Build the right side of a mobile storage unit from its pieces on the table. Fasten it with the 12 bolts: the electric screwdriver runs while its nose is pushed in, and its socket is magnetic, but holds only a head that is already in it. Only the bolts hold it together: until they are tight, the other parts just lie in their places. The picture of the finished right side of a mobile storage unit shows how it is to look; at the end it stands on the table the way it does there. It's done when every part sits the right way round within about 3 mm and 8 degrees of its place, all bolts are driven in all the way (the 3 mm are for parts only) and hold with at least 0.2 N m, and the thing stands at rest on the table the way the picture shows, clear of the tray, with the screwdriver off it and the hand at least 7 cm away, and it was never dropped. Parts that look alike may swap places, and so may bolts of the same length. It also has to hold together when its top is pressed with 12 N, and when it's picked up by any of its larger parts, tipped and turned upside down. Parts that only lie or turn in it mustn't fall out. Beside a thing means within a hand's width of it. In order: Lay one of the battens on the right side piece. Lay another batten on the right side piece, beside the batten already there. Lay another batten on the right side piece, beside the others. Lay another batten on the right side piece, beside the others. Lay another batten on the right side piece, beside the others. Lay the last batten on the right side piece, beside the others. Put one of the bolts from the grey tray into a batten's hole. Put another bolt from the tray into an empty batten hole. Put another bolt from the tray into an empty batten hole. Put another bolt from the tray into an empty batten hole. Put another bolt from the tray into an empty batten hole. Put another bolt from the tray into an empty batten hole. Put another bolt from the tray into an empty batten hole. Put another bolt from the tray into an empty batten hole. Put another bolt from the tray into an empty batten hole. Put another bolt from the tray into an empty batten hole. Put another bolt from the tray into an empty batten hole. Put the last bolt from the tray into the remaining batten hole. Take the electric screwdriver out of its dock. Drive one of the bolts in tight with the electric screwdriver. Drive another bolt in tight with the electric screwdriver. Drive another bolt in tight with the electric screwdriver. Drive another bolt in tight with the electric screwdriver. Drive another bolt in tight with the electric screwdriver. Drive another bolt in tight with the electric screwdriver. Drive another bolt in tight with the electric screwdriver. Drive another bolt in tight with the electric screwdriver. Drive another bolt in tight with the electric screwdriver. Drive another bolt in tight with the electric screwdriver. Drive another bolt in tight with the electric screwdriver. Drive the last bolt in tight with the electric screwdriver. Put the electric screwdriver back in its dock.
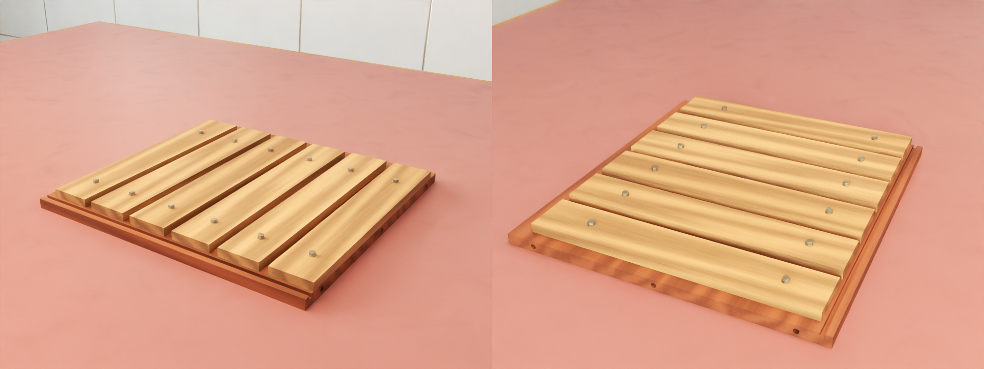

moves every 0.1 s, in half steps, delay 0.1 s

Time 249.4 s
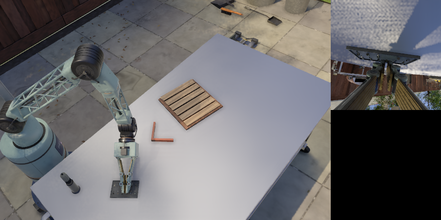C551 R410848400497542409600501497005e397692479

R508460514502500499500
R524452539508500500500
R539458564515500500500
R551478583518502499500
R555494590518502499500
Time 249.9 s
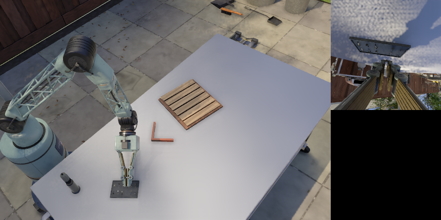C551 R414839408498546411600501498005e390682484

R556502594521500500500
R556498594523500500500
R554494595526500497500
R552496593526498497500
R554496595527498499500
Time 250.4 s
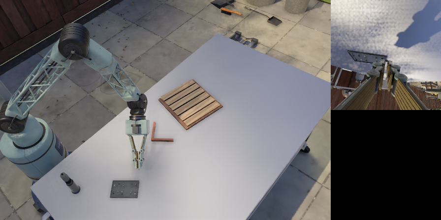C551 R428838432497560420600501497005e385676495

R558498594527500499500
R560498593529500498500
R559500591529500498500
R559498591529498498500
R560498593529498498500
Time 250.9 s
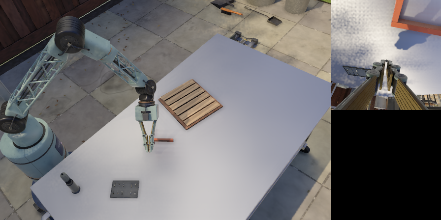C551 R443837457497576435600501497005e381672502

R559498591530500496500
R559502589530500496500
R559500589530500498500
R559498591530498498500
R559498591530500498500
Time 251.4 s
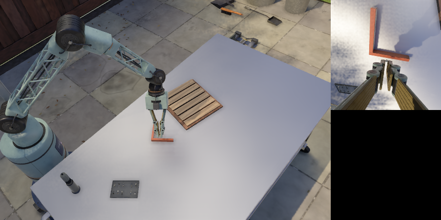C551 R458836481498588453600501497005e381673505

R557502590530500496500
R557504590530500496500
R556502594532498495500
R559504596532500497500
R558506594530500498500
